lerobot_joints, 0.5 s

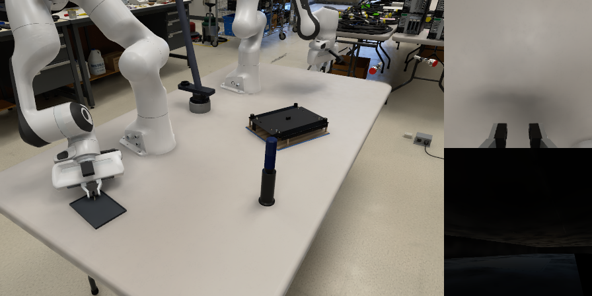R joints 23 -38 -129 155 114 24 -15, 116 -693 779, 65 -43 -62, 55 83 0, 6. L joints -5 -6 -18 162 -5 24 -38, 401 501 891, 0 1 -100, -34 -94 -1, 24. Camera 842 -1113 1375, -47 72 -51, 84 54 -1
{"right_j1.pos": 23.5, "right_j2.pos": -37.6, "right_j3.pos": -128.6, "right_j4.pos": 155.1, "right_j5.pos": 113.9, "right_j6.pos": 24.4, "right_j7.pos": -14.8, "right_grip.pos": 8, "left_j1.pos": -4.8, "left_j2.pos": -6.1, "left_j3.pos": -18.4, "left_j4.pos": 162.1, "left_j5.pos": -5.4, "left_j6.pos": 23.7, "left_j7.pos": -38.2, "left_grip.pos": 31}

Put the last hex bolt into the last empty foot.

{"right_j1.pos": 33.6, "right_j2.pos": -25.8, "right_j3.pos": -134.6, "right_j4.pos": 158.4, "right_j5.pos": 112.8, "right_j6.pos": 33.3, "right_j7.pos": -5.6, "right_grip.pos": 0, "left_j1.pos": -4.8, "left_j2.pos": -6.1, "left_j3.pos": -18.5, "left_j4.pos": 162.1, "left_j5.pos": -5.2, "left_j6.pos": 23.7, "left_j7.pos": -38.3, "left_grip.pos": 31}
